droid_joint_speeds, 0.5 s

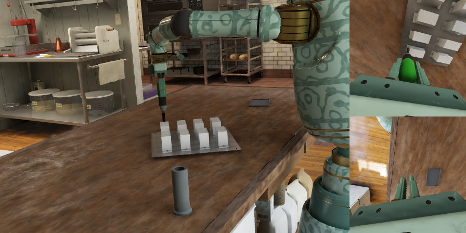R joints 95 66 -75 112 138 -127 137, 441 -330 271, 0 0 -100, 71 70 0, 9. L joints 104 35 -110 61 131 -94 106, 612 313 179, -1 0 -100, -81 58 1, 34. Torso joints 305. Base. Camera -632 1230 476, 76 -60 -25, -63 -78 -7

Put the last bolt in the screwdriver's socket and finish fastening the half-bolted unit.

[0.00, 0.00, 0.00, 0.00, 0.00, 0.00, 0.00, 0.91, 0.00, 0.00, 0.00, 0.00, 0.00, 0.00, 0.00, 0.99, 0.000, 0.000, 0.000, 0.000]
